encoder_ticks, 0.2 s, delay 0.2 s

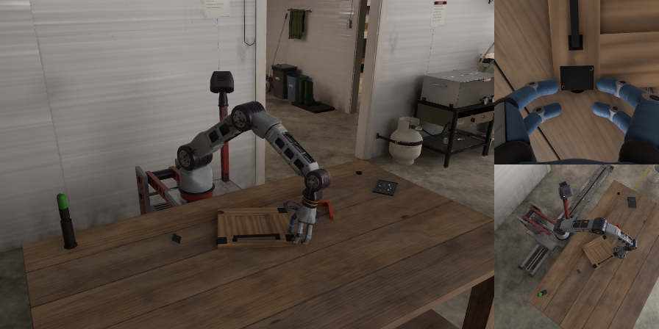R joints -18 48 75 -12 68 -130, 939 145 13, -12 -24 -96, -89 45 0, 49, tips 18 -30 131, 18 35 134, -18 30 130, -18 -30 130. Torso joints 250. Base. Camera 2031 -683 881, -81 45 -38, 49 87 0
1848,2595,2899,1916,2825,568,49,18,-30,131,18,35,134,-18,30,130,-18,-30,130,250,0,0,2048

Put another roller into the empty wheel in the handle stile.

1846,2582,2901,1916,2834,568,46,18,-29,131,18,32,131,-18,29,130,-18,-30,130,250,0,0,2048
